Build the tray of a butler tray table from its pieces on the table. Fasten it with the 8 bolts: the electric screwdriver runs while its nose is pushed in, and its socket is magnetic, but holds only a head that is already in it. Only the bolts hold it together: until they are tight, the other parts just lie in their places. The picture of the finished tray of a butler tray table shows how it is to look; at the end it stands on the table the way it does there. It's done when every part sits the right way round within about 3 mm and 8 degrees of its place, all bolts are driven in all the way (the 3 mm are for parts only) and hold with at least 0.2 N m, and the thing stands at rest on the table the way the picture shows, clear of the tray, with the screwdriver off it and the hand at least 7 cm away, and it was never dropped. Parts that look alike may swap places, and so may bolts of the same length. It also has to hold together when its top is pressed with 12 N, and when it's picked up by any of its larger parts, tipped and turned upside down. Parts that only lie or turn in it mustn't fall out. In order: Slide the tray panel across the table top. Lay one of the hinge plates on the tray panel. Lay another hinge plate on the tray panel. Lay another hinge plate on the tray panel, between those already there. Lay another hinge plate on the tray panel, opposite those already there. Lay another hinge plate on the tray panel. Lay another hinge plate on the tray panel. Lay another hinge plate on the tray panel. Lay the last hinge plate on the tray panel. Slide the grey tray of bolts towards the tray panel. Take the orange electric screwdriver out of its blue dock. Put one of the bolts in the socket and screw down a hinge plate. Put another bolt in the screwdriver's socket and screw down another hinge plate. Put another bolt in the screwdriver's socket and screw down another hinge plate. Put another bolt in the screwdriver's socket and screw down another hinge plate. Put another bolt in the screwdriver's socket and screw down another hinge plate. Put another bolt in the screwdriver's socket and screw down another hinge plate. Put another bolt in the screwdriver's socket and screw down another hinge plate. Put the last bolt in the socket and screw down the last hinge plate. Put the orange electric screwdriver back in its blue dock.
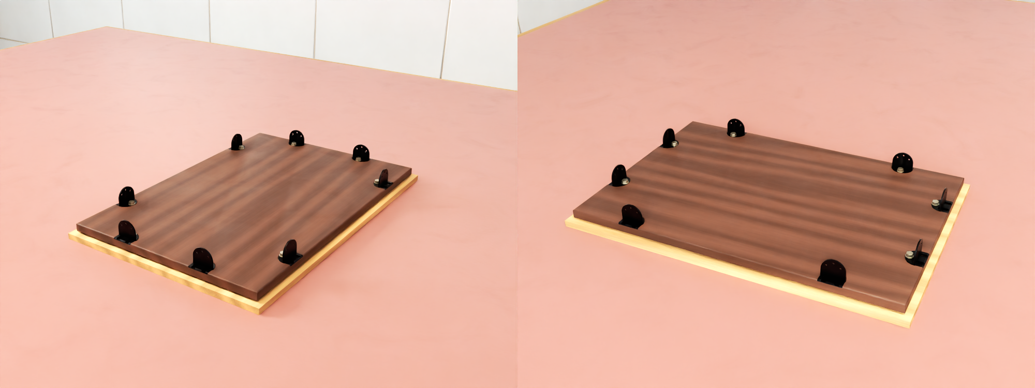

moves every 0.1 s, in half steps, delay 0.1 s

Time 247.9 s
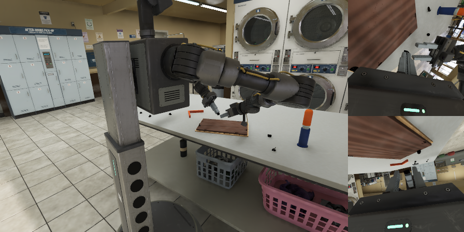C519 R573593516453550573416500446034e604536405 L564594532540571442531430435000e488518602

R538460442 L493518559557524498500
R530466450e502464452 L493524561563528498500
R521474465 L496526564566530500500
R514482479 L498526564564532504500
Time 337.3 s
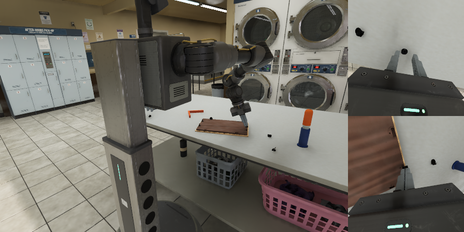C519 R605611514535593486587462467000e601508481 L445610610509599511579500439034e386513598

R500520498
R500516498
R500512500
R500508500
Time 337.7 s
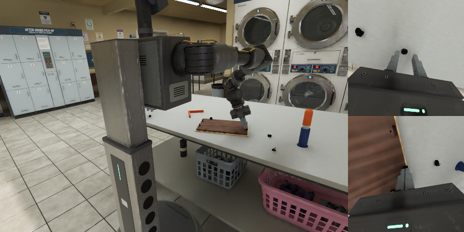C519 R605615513535593486587462467000e600511482 L445610610509599511579500439034e386513598

R500506500
R500506500
hold
R500508500
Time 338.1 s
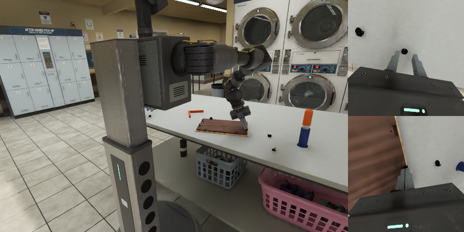C519 R605616514535593486587462467000e600512482 L445610610509599511579500439034e386513598

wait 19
R498506500
R498504500
R497502503502500502500
R497502503503500505500
R497504503505500511500e511492485
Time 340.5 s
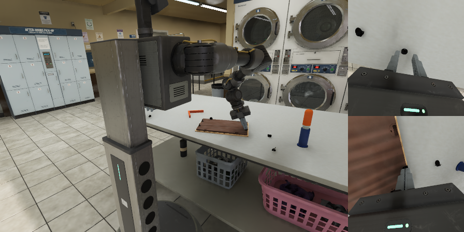C519 R605616514536593487586462467000e600512482 L445610610509599511579500439034e386513598

R498504500506500519500
R498506498510500526500
R500506498511500530500
R500506498511500530500
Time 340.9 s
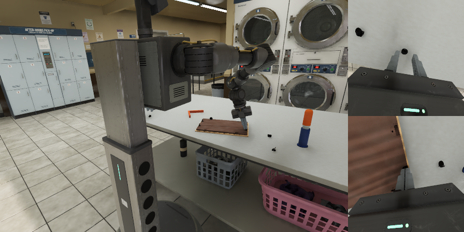C519 R605616514525596491590473466000e604510476 L445610610509599511579500439034e385513598

R502506500510500528500
R502504500510500525500
R502504500508500519500
R502504500505500511500
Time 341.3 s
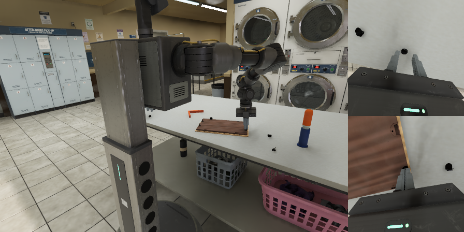C519 R605616514506600498593494464000e609511466 L445610610509599511579500439034e385513598

R502504500503500505500
hold
hold
hold
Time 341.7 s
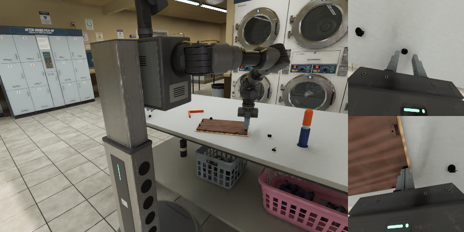C519 R605616514500600500593500464000e610512464 L445610610509599511579500439034e385513598

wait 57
R502502500500500500515
R502502500500500500514
hold
R500502500
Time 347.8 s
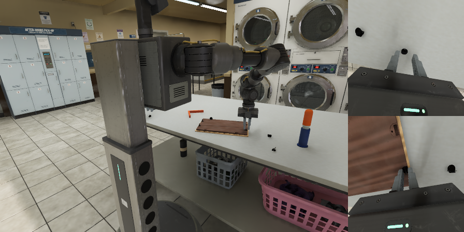C519 R606617514500600500593500464015e610512464 L445610610509599511579500439034e385513598

hold
R498494500 L500506500500498500500
R500488500 L500516502500496500500
R500478500 L501528504500496502500
R498468500 L499536506500496502500
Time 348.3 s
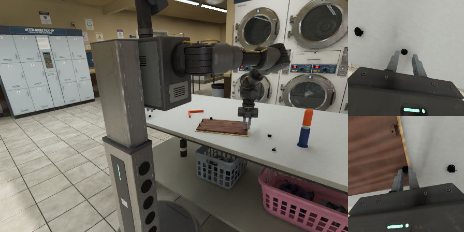C519 R606616514500600500593500464014e610511463 L445611610508599511580500440034e386514598

R498464502 L501538504500496500500
R500464500 L501536504
R500472500 L500526502500498500500
R500480500 L501514504
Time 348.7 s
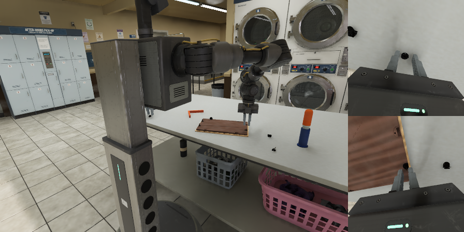C519 R605609514500600501593500464014e611507462 L446619611507599511582500442034e389517599

R500490500 L500506502
hold
hold
L500498500500500500466
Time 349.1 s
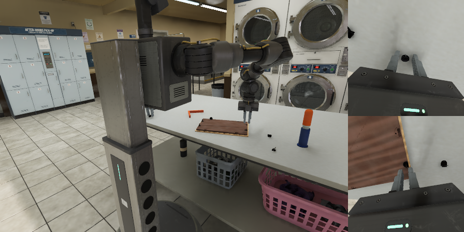C519 R606607514500600500593500464014e611505462 L446621612507599511582501443034e389518599

hold
hold
hold
hold
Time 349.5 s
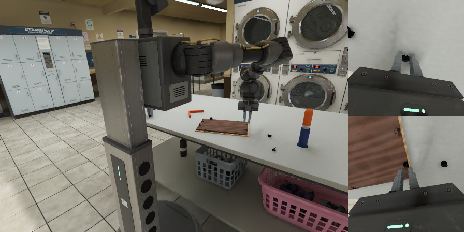C519 R605607514500600500593500464014e611505462 L446621612507599511582501443020e389518599

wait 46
R495500503500502502500 L500492500
R487498507503502505500 L500480500
R475494516508504508500 L505466497498498498500
R464490522511506514500 L514458491495494495500
R453486527514508517500 L535458480490486492500
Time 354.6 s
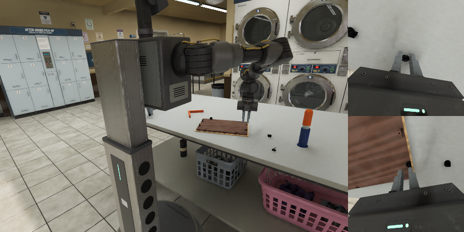C519 R603606516497600503593504463014e611506461 L446617612508599511582500443020e388517599

R444482533515510521500 L557462469485478487500e521484510
R438478534515512523500e505504485 L578474456478470484500
R438478534515512523500 L593484447473464481500
R440478534517510523500 L599490439469462480500
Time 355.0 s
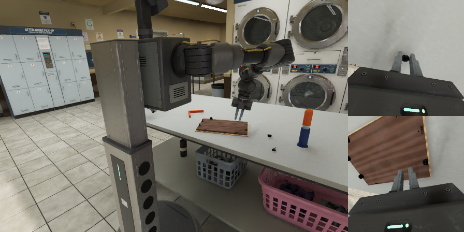C519 R592603522484598513588520458014e612507458 L456610606515599503589488456020e392514601

R439480532515510523500 L599492437467462481500
R442478533515510523500 L597488438466462483500
R442480535516510525500 L595486440464462485500
R442482535516510525500 L595484440462464486500
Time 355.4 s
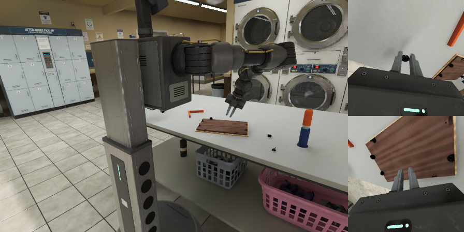C519 R580598529470592525580538455014e613510455 L476608594528595487594470486020e400517603

R440482534514510526500 L599482439460464486500
R436480533514510526500 L599482437461464488500
R435480531514508526500e499528494 L596484436459464491500
R436478533514508526500 L597486438457468493500
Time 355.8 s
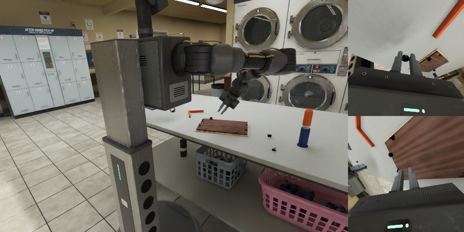C519 R568595536457583537569556454014e614516454 L496604581541586471591463519020e409523604

R438478534514508526500 L601486437456468493500e555536498
R443480531511508524500 L601486439456470495500
R452482525511506522500 L601488437454470496500
R467486519508504517500 L595488440454472498500
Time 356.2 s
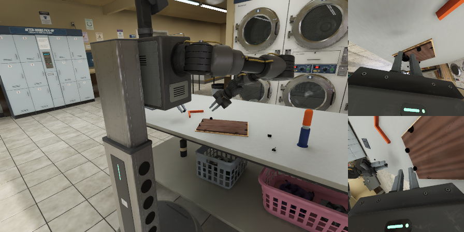C519 R555590542446571546555571456014e613522454 L516601568553573457582470549020e420530604

R478492511505502511500 L593486440452474498500
R489494506503502505500 L585486448457478499500
L576488456461482500500
L557490469471486500500
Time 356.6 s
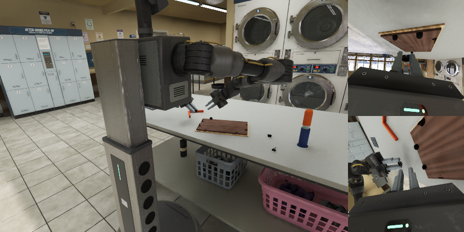C519 R550588545442564550548577458014e612526454 L535599557561557446571490570020e432541600

L536494478482492500500
L518498488490496500500
hold
hold
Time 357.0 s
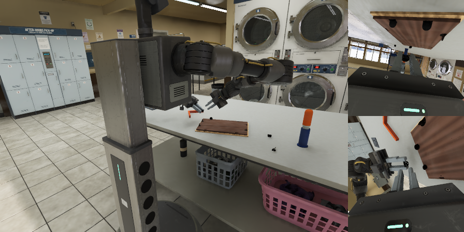C519 R550588545442564550548577458014e612526453 L543598552565549442566501575020e437547597

hold
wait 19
R497504503
R493510506
R488518511498500500500
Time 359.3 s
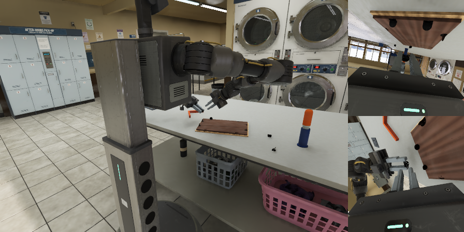C519 R550589545442564550548577458014e612526454 L543598552565549442566501575020e437547597

R483522516
R480526519
R478524519
R483516516500502500500
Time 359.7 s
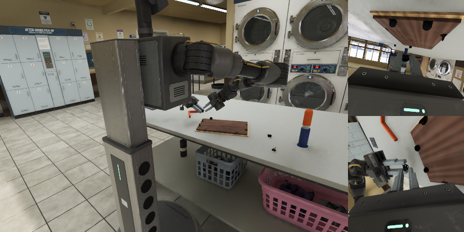C519 R546593549441564550548577457014e610529458 L543598552565549442566501575020e437547597

R488508511
R495504505
R498502500
hold
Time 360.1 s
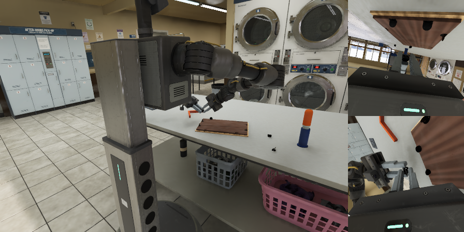C519 R544595551442564550547577457014e608531461 L543598552565549442566501575020e437547597

R500500500500500500486
hold
hold
hold
hold
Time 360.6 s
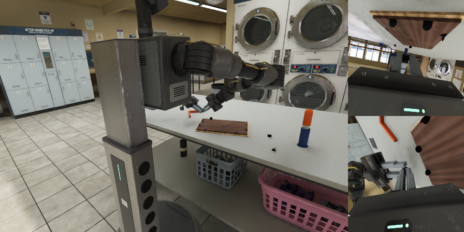C519 R544595551442564550547577457001e608532461 L543598552565549442566501575020e437547597

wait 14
L500500500500500498500
hold
hold
hold
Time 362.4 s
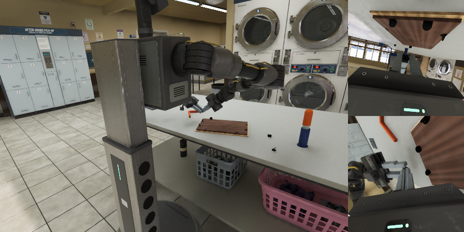C519 R544595551442564550548577457000e608531461 L544598552565549442566501575020e437547597

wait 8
L500498500500500500515
L500498500500500500514e501492504
hold
hold
hold
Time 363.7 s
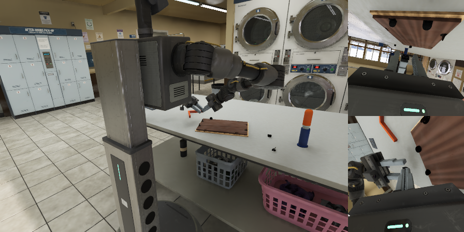C519 R544595551442564550547577457000e608532461 L544597552565549442566501575034e437546598

hold
R502498498 L498500500
R507494494 L495496503
R516490490498502500500 L486490509
R535490490489510498500 L474484520502500502500
R553498490481520496500e510468492 L458482532504500501500
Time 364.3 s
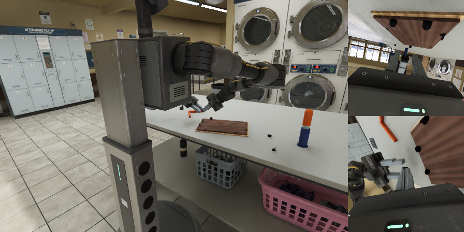C519 R546594550442564550547577456000e609531459 L542597552565549442566501575034e436545598

R573508496472532494500 L442486544509502502500
R588520501466542493500 L429494550511504506500
R598528509463552492500 L420502555516506509500
R607534511464560487500 L416510557521508510500
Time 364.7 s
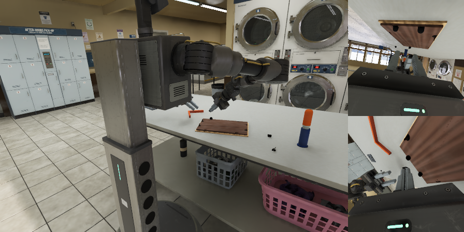C519 R559596549454574548538566435000e610525459 L532594560564553444567498574034e426539601

R611532510466562487500 L415514562523508511500
R614528507470566486500 L413514562523508511500
R610526506476568485500 L413512558523510511500e450456507
R606526505482568483500e488492531 L408516557523510513500
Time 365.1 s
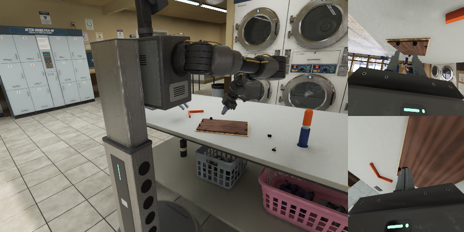C519 R581602551480588543509546412000e609522463 L515596573557565450571492570034e415532603

R593524504488560484500 L410516557523510513500
R580520503491550486500 L409516561523510513500
R558516502495536489500 L411516561521512514500
R537510500498524492500 L413518560521512514500
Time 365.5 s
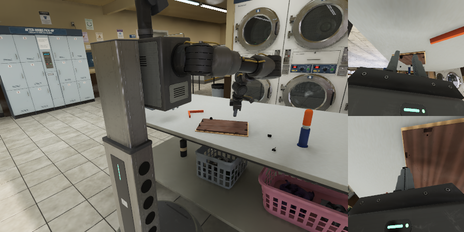C519 R601607551506593537475538411000e607522469 L496600584548577458576487563034e405524603

R516506498 L414520556521512514500e468472495
L414520554521512514500
R500500500 L410516555520512514500
L408514557520512514500
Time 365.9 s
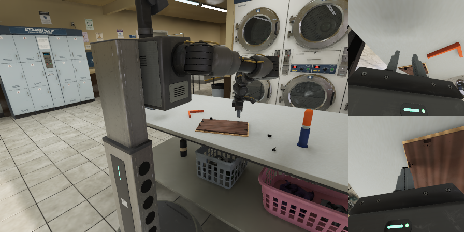C519 R606608551513593535467538414000e606522470 L479603596537587467582486555034e398519602

L411512559520512514500
L411514561520512516500
L411512563520512516500
L411512563520512516500e480484494
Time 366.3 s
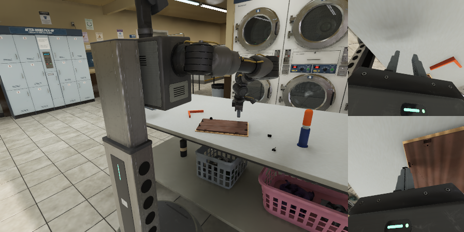C519 R606608552513593535467538414000e606522470 L460606608526594476588487546034e391516600

L411516561518512517500
L413516558518512517500
L409514559518514518500
L411512559518514517500
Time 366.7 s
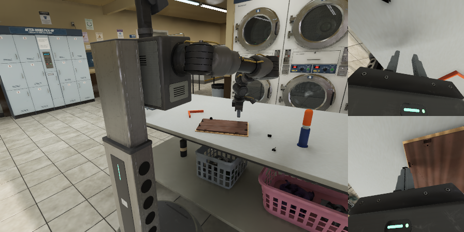C519 R606608552513593536467538414000e606522470 L442609621514598487593492537034e387514599

L419510553516512515500
L431510542513510513500
L455508528508506510500
L473506518506504507500
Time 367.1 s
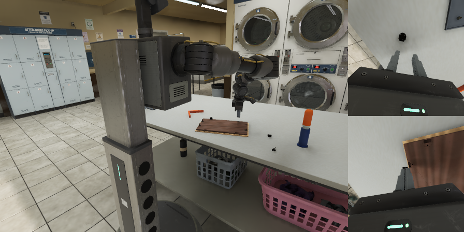C519 R606608552513593536467538414000e606522470 L426611631503600497596498528034e384514597

L490502510
hold
hold
hold
